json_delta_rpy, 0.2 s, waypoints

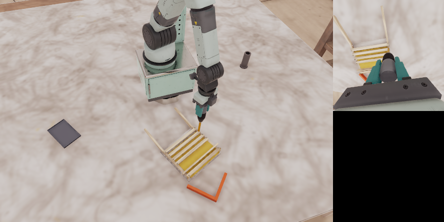R 324 63 192, -1 -1 -100, -44 90 0, 36. Camera 901 -280 1010, -59 19 -78, 30 95 0

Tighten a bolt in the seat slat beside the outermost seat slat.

{"arm": {"position": {"x": 0.0, "y": -0.1, "z": 0.0}, "rotation": {"roll": 0.2, "pitch": 0.2, "yaw": 0.1}, "grip": 0.00}}
